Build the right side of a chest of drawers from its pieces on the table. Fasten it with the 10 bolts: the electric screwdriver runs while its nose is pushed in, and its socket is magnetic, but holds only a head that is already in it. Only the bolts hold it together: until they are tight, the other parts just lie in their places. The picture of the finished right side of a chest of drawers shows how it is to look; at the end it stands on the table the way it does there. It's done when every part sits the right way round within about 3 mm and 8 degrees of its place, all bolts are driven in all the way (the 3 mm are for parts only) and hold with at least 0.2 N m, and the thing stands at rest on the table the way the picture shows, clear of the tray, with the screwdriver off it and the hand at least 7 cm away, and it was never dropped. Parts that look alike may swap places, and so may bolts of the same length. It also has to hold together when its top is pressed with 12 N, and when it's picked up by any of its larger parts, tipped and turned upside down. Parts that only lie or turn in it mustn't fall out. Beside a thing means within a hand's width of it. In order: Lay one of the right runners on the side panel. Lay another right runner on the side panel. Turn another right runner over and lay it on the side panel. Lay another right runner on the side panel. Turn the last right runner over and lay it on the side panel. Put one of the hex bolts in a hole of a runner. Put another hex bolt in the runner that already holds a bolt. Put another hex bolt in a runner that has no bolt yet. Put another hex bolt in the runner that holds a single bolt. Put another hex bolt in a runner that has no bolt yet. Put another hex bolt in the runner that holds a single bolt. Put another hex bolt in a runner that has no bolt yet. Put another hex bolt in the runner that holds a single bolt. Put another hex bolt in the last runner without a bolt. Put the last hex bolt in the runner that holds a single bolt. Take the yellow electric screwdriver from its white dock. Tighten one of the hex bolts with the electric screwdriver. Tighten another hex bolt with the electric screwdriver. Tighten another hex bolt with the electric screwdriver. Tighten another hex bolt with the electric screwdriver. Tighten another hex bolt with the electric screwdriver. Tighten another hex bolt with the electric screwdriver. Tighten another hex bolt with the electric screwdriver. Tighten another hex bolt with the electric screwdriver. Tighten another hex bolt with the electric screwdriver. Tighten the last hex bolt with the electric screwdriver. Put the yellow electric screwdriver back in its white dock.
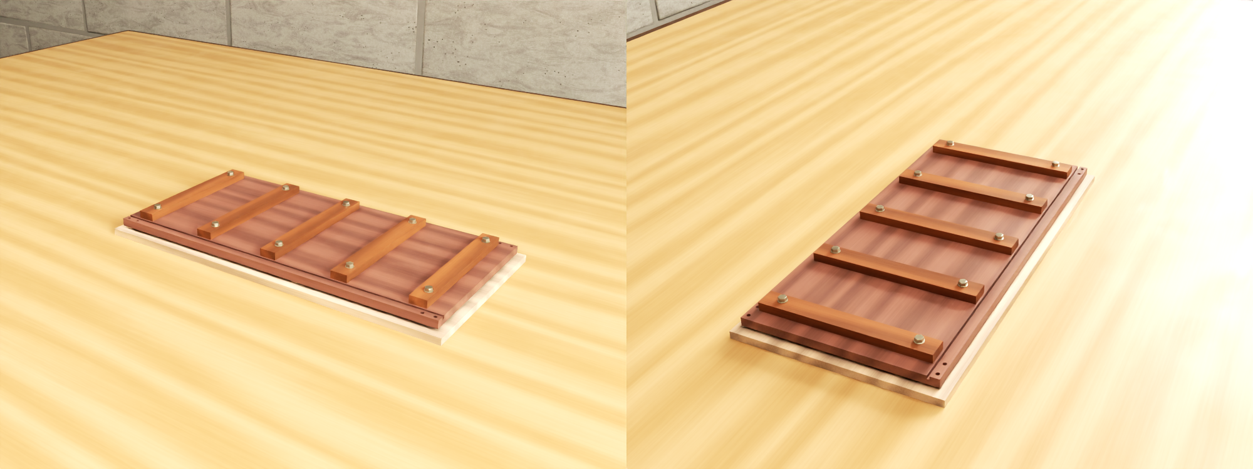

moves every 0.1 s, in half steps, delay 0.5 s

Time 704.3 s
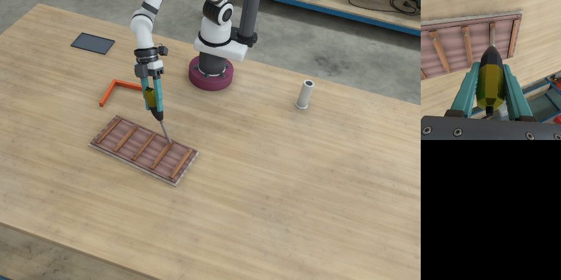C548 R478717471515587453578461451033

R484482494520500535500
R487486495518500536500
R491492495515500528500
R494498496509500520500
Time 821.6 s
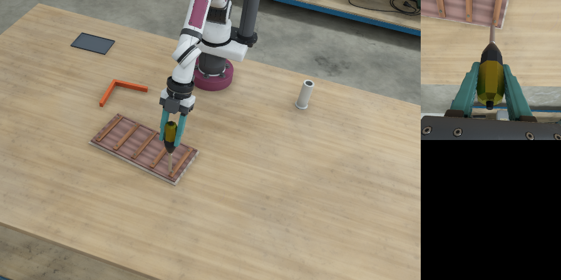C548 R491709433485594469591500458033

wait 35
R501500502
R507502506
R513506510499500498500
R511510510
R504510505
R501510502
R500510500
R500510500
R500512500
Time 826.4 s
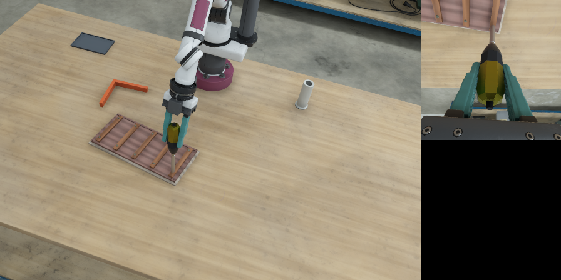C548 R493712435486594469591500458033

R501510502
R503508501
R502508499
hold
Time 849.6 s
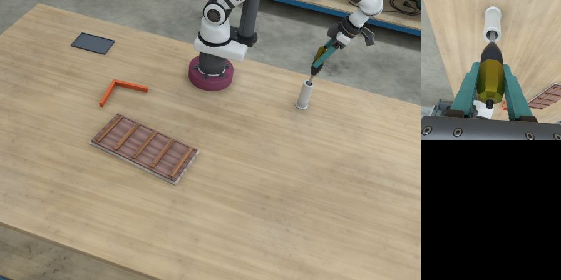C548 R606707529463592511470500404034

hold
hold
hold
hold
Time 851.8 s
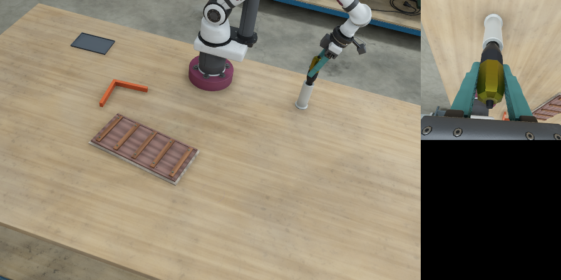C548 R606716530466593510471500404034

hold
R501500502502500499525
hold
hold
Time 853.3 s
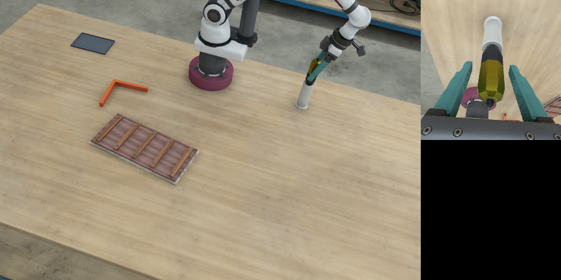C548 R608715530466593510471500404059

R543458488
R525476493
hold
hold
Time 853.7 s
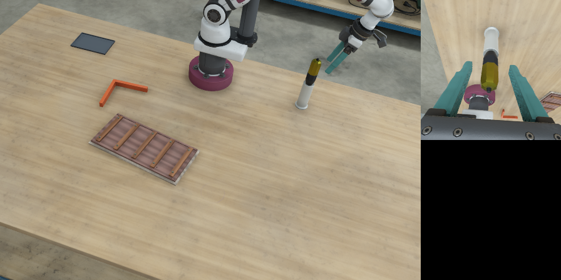C548 R621701526466593510470500404059

hold
hold
hold
hold
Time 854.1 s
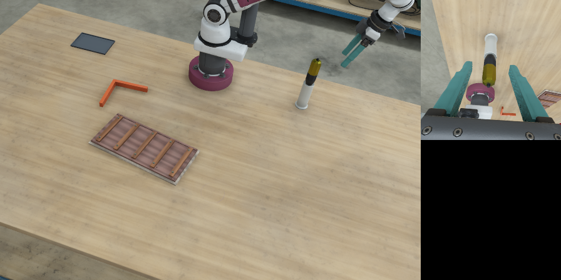C548 R627695524466593510470500405059

hold
hold
hold
hold
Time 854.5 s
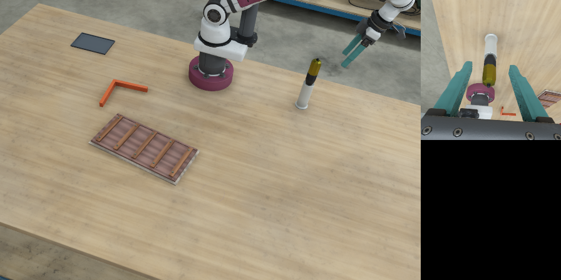C548 R627695524466593510470500404059

hold
hold
hold
hold
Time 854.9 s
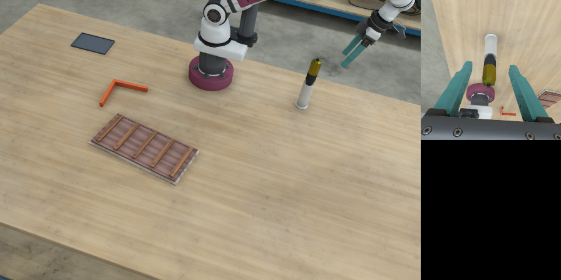C548 R627695524466593510470500404059

done
